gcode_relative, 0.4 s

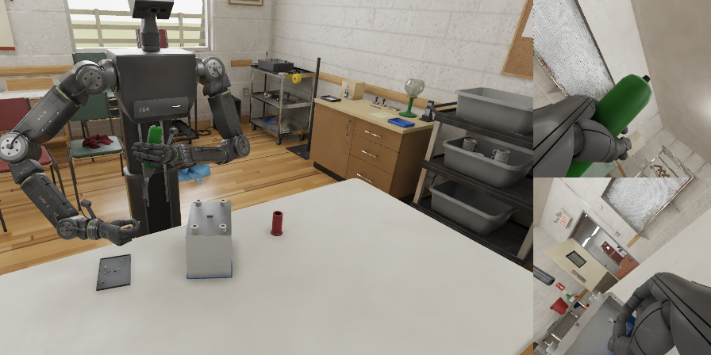R 386 -178 165, 0 100 0, 100 0 0, 0, tips 15 32 90, 16 43 91, 5 37 53, -9 36 47, -18 35 43. L 380 -158 422, -3 -93 35, -97 -5 -22, 0, tips 14 -45 102, 17 -65 105, 3 -39 104, -10 -50 102, -23 -51 91. Base. Camera 1340 -369 791, -74 51 -44, 54 84 5

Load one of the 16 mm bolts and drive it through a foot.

T1 G91 G1 X0.1 Y0.4 Z0.0 A1.1 B-1.3 C0.5 S0.0
T2 G91 G1 X-1.6 Y-3.6 Z-11.5 A-0.1 B-0.6 C-2.3 S0.0
